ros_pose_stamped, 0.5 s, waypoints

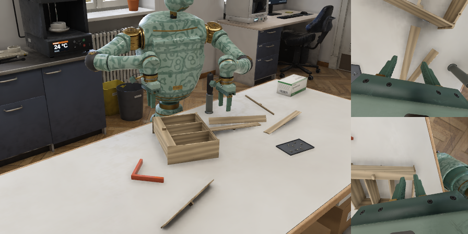R 472 -250 167, 0 0 -100, -98 -17 0, 22. L 556 96 140, 0 0 -100, -100 -6 0, 63. Base. Camera 2042 -697 834, -86 31 -41, 34 94 0
right_pose: {position: {x: 0.4717, y: -0.2499, z: 0.1672}, orientation: {x: -0.766, y: 0.643, z: 0.000, w: 0.002}}
right_gripper: {position: 0.0219}
left_pose: {position: {x: 0.5559, y: 0.0959, z: 0.1403}, orientation: {x: 0.727, y: -0.687, z: 0.001, w: 0.002}}
left_gripper: {position: 0.0634}
base: {forward: 0.0000, left: 0.0000, turn_left: 0.000}

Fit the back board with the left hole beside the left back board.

right_pose: {position: {x: 0.4708, y: -0.2501, z: 0.1677}, orientation: {x: -0.766, y: 0.643, z: 0.000, w: 0.002}}
left_pose: {position: {x: 0.5559, y: 0.0959, z: 0.1203}, orientation: {x: 0.727, y: -0.687, z: 0.001, w: 0.003}}
